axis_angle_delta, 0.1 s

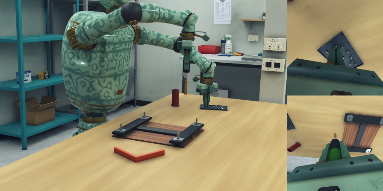R 528 -44 269, 0 0 -100, 34 -94 0, 30. L 515 323 15, 0 0 -100, 57 82 0, 3. Base. Camera 1163 -1779 502, -43 88 -20, 90 44 2

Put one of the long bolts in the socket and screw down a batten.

right position: 0.0 0.0 0.1; gripper: 0.0
left position: 0.0 0.0 -0.1; rotation: 0.18 -0.98 0.05 0.1; gripper: 0.1
